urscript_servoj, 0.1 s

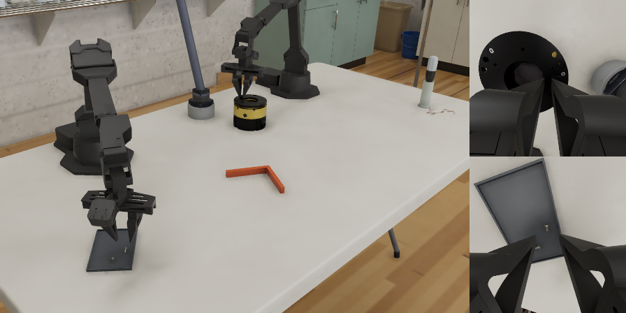R joints -24 32 78 0 70 28, 507 -671 47, 0 0 -100, 79 61 0, 30. L joints 77 16 91 0 73 13, 159 52 109, 0 -1 -100, -90 -44 0, 7. Camera 1310 -1138 703, -63 63 -45, 70 71 2
servoj([-0.4225, 0.5510, 1.3671, -0.0005, 1.2205, 0.4906]) # right
rq_move(139) # right
servoj([1.3388, 0.2804, 1.5832, 0.0003, 1.2667, 0.2220]) # left
rq_move(227) # left

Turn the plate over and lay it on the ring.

servoj([1.3388, 0.2805, 1.5873, 0.0003, 1.2606, 0.2221]) # left
rq_move(242) # left
